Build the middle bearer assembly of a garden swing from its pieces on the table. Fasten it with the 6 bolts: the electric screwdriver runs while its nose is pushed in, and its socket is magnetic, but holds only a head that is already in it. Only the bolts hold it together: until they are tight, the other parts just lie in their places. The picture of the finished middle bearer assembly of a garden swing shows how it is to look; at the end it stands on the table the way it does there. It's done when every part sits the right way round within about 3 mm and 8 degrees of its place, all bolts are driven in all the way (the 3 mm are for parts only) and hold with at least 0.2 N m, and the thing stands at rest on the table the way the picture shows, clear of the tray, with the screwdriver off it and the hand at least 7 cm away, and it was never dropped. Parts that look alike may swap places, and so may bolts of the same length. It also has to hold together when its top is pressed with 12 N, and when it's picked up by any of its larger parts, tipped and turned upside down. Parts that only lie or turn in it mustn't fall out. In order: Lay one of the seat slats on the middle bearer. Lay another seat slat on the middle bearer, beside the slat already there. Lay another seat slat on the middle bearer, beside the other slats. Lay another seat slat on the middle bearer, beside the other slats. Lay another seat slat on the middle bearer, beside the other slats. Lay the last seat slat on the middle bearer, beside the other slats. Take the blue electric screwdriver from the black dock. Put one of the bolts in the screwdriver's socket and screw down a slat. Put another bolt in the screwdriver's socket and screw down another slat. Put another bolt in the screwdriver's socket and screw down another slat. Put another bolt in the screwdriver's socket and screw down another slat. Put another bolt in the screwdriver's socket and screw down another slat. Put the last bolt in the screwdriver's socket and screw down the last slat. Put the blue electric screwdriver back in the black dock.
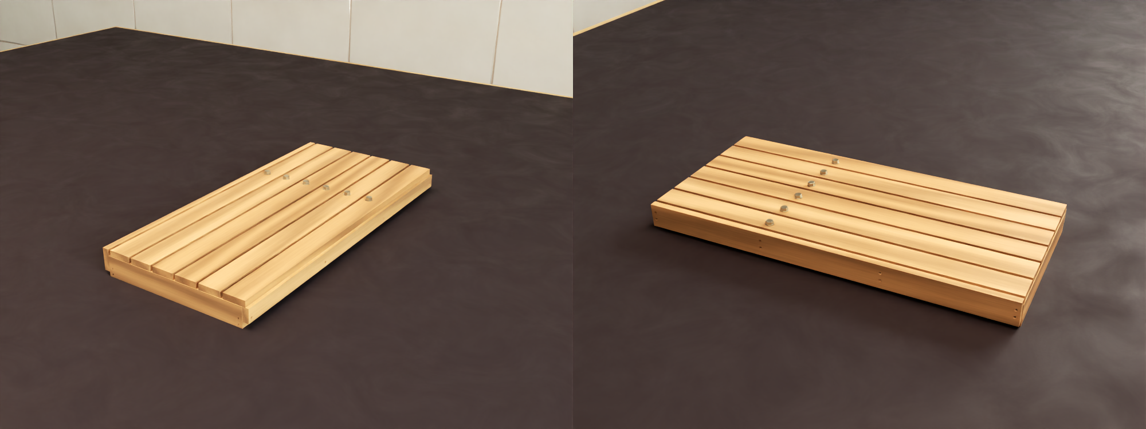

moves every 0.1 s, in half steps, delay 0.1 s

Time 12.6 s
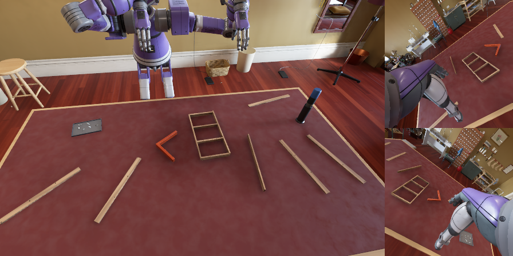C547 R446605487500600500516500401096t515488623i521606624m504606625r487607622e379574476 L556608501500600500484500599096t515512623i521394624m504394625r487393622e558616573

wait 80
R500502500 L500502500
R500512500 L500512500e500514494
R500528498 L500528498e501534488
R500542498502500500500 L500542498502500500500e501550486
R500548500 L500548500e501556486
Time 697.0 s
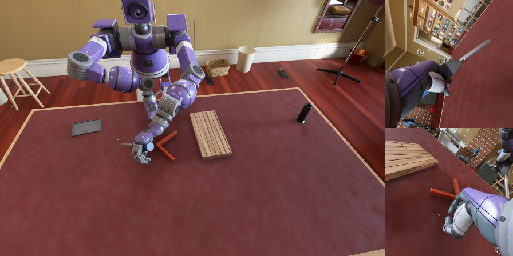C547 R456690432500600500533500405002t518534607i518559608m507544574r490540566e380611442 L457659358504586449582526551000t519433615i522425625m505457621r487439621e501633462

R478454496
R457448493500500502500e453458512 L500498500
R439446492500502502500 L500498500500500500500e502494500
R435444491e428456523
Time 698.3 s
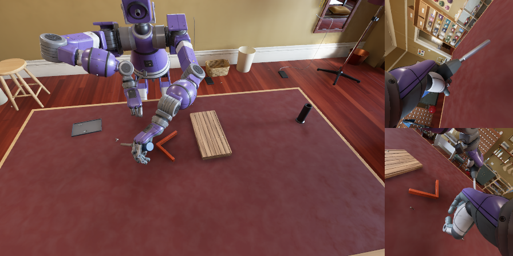C547 R436669429500600500532500405002t518535607i518559608m507544574r490540566e356595450 L457659358504586448582527551000t519433615i522425625m505457621r487439621e501633462

B500503500
B500511500
B500519501
B500525501
B500528501
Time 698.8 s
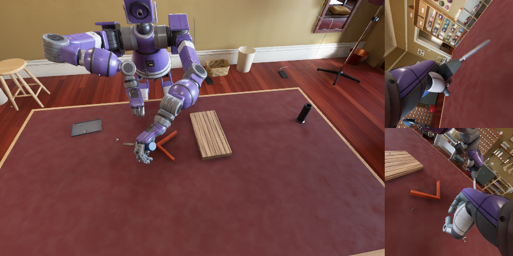C547 R440669430500600500532500405002t518535607i518559608m507544574r490540566e361595451 L461659359504586448582527551000t519433615i522425625m505457621r487439621e505633463

B501528500
R500500500 B501525500
B500519500
B500510501
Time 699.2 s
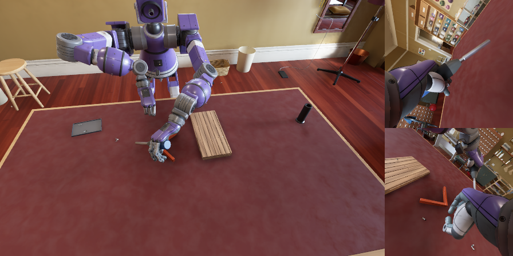C547 R453669432499600500532500405002t518535607i518559608m507544574r490540566e373595452 L474659360504586448582527551000t519433615i522425625m505457621r487439621e517633464

hold
hold
hold
hold
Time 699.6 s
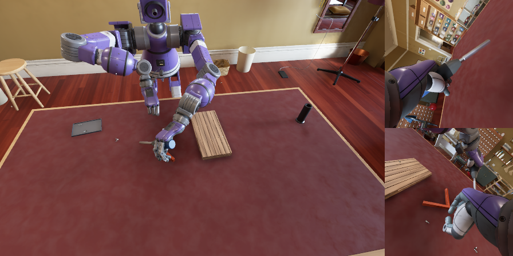C547 R455669432500600500532500405002t518535607i518559608m507544574r490540566e376595453 L476659361504586448582527551000t519433615i522425625m505457621r487439621e520633465

hold
hold
hold
hold
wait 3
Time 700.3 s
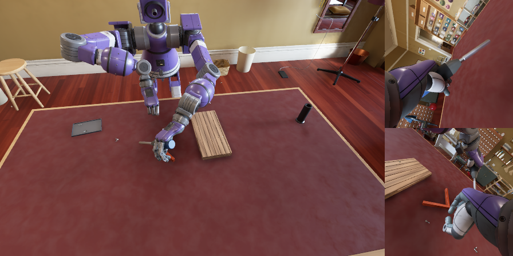C547 R455669432500600500532500405002t518535607i518559608m507544574r490540566e376595453 L476659361504586448582527551000t519433615i522425625m505457621r487439621e520633465

L500504500
L500512500
L498516500
L500514500
L500510500
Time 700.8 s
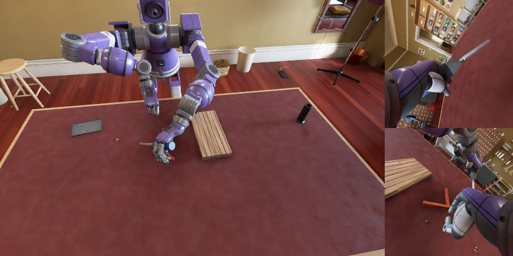C547 R455669432500600500532500405002t518535607i518559608m507544574r490540566e376595453 L476661361504586448582527551000t519433615i522425625m505457621r487439621e520634465

hold
hold
hold
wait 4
R500508500
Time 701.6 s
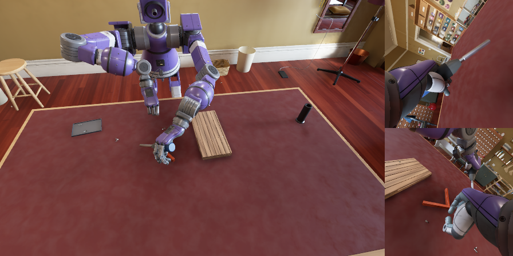C547 R455669432500600500532500405002t518535607i518559608m507544574r490540566e376595453 L476663360504586448582527551000t519433615i522425625m505457621r487439621e519635465

R500522500
R500544500
R502566500
R500574502e515544487
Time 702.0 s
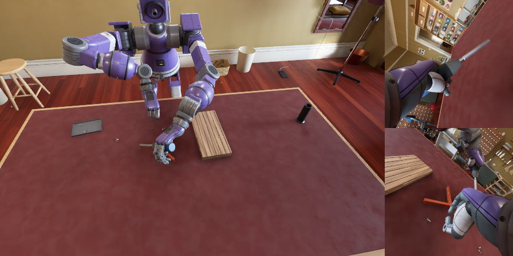C547 R455676432499600500532500405002t518535607i518559608m507544574r490540566e376599451 L476663360504586448582527551000t519433615i522425625m505457621r487439621e519635465

R498576504 Le500500500
R500558504 Lt502473478
R502540502
R500526500
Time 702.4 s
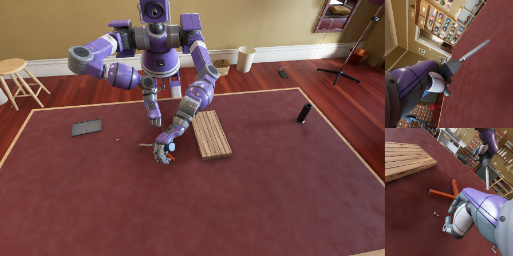C547 R455690433499600500532500405002t518535607i518559608m507544574r490540566e380607449 L476663360504586448582527551000t519433615i522425625m505457621r487439621e519635465

hold
R500500500
hold
hold
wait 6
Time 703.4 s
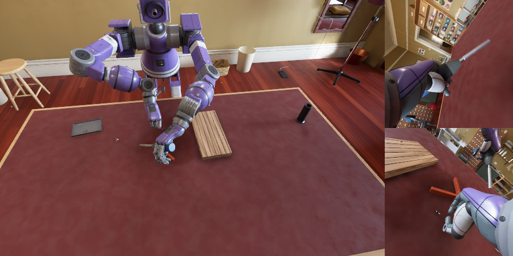C547 R455692432500600500532500405002t518535607i518559608m507544574r490540566e380610448 L476663360504586448582527551000t519433615i522425625m505457621r487439621e519635465

hold
hold
Lt503473478
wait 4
R504504500
R518510499500498500500
R528516498500494500500
R528522500500494500500
R522524502500496500500
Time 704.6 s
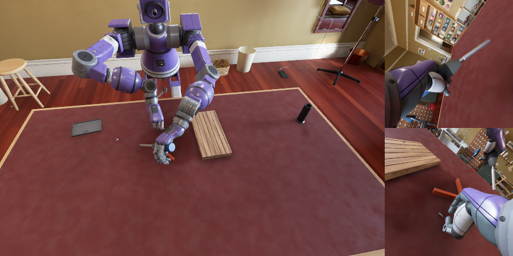C547 R459694432499600500534500406002t518535607i518559608m507544574r490540566e383612447 L476663360504586448582527551000t519433615i522425625m505457621r487439621e519635465

R512522501
R504518500
R500510500
hold
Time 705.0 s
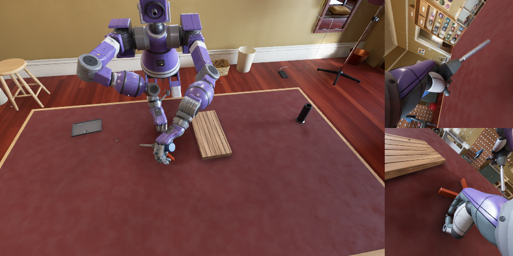C547 R462699432499600500536500407002t518535607i518559608m507544574r490540566e386616446 L476663360504586448582527551000t519433615i522425625m505457621r487439621e519635465

Ri500501500
hold
R500502502
R498504502
hold
R498504502i499500501
R498506502
Rt499499500
hold
R496506504t500501499i500499500
R495508508t501503498i501497499m500500498r500500499
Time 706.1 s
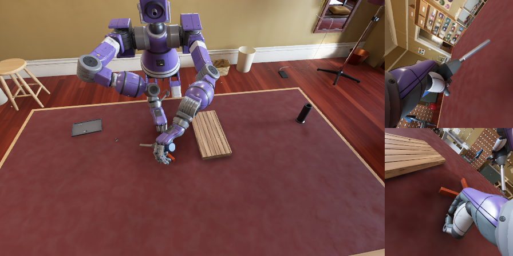C547 R462699432500600500536500407002t517534606i518560607m507544574r490540566e386616446 L476663360504586448582527551000t519433615i522425625m505457621r487439621e519635465

Rt501506498i501495498m500500497r500500497
R496506504t501505498m500500497
Rm500500497r500500497
Rt500502499i500498500m500500497r500500497
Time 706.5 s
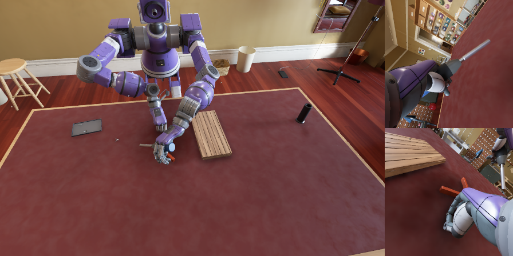C547 R461700433500600500536500407000t518539604i519556605m507544571r490540563e386617447 L476663360504586448582527551000t519433615i522425625m505457621r487439621e519635465

Rm500500497
Rt500502500i500498500m500500497r500500497
Rt500501501i500498501m500500497e452610526
Rt500501500m500500497r500501497
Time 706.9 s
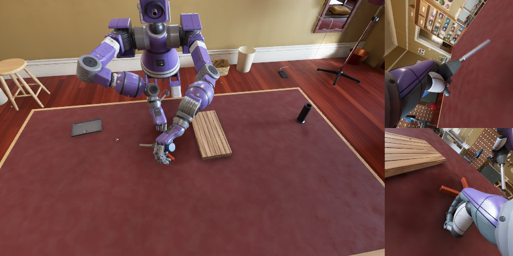C547 R461700433500600500536500407000t518541604i519555605m507544568r490540560e386617447 L476663360504586448582527551000t519433615i522425625m505457621r487439621e519635465

Rt500502499i500498499m500500497
Rt500504498i501497499r500501498
Rm500501498r500501499
Ri500497500r500501499
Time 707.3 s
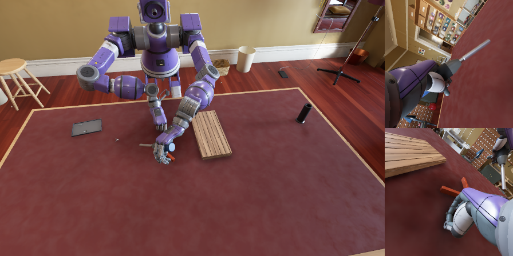C547 R461700433500600500536500407000t518540604i519554605m507544564r490542557e380630450 L476663360504586448582527551000t519433615i522425625m505457621r487439621e519635465

Rr500501499
hold
R498502500
R498500500t500502500i500500501m500500501r500500501
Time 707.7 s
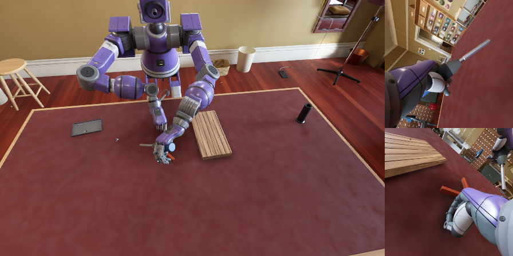C547 R461700433500600500536500407000t518540605i519554606m507545563r490543556e380630450 L476663360504586448582527551000t519433615i522425625m505457621r487439621e519635465

R500496498m500500502r500499502
R500492500i500499500m500499503r500499503
R500484500t499502499i500498499
R498480500t500503499i501497499 Lt504473478
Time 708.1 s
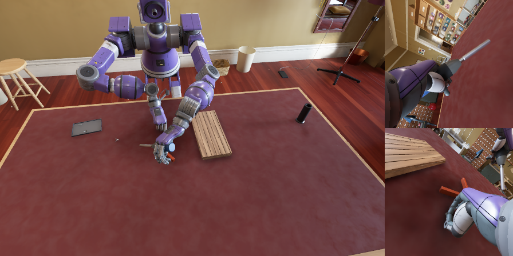C547 R461699433500600500536500407000t518541605i519554607m507544565r490542558e380630450 L476663360504586448582527551000t519433615i522425625m505457621r487439621e519635465

R500476500t500504498i501496498
R502474500m500501499r500501499
R500484500t500505497i500495497m500501498r500501498
hold
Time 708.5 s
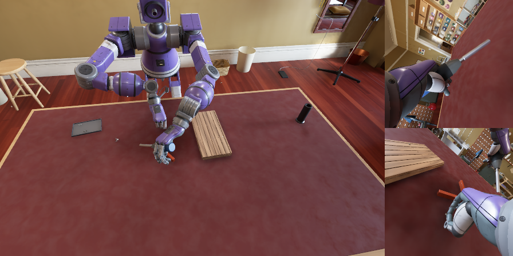C547 R461694433500600500536500407000t518541605i519554607m507544566r490542558e379627449 L476663360504586448582527551000t519433615i522425625m505457621r487439621e519635465

R500500500m500500498
Rr500500499
hold
R500498500 Lt503473478
R498492494498502498500
R493484486496506494500
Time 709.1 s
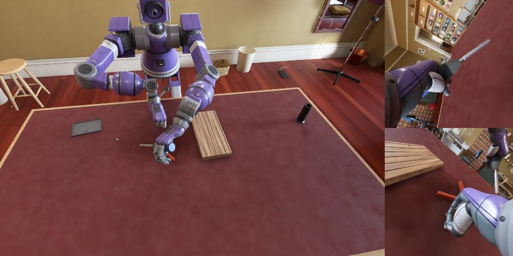C547 R461693433500600500536500407000t518541605i519554607m507545563r490543556e379627449 L476663360504586448582527551000t519433615i522425625m505457621r487439621e519635465

R484484473493516488500
R475486462493524482500
R473490456492526479500e465506515
R473490454490526477500
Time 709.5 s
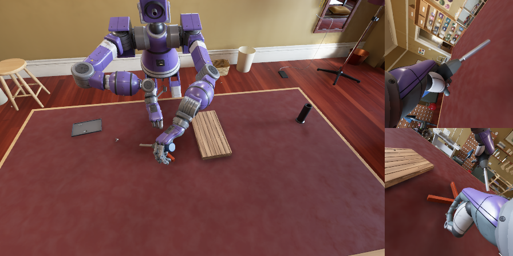C547 R458690427508600495525494403000t518541605i519554607m507545563r490543556e374627451 L476663360504586448582527551000t519433615i522425625m505457621r487439621e519635465

R473488454490528477500
R473488456492528479500
R474488454494526476500
R474488454494524474500
